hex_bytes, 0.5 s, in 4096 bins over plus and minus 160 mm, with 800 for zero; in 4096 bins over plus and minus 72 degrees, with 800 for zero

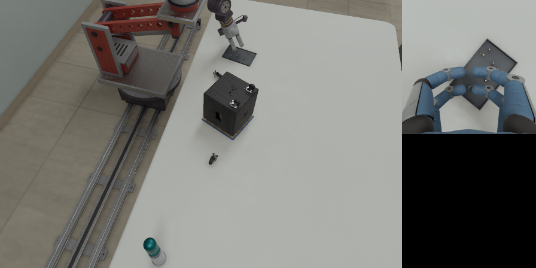R 176 959 1138, 40 91 10, 24 0 -97, 10, tips 18 -13 131, 18 13 130, -18 13 131, -18 -13 131. Base. Camera 1001, 0 84 54, 100 0 0

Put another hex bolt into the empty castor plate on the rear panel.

800800800800800800EB98008008008008008008008008008008008007D4CE57FF
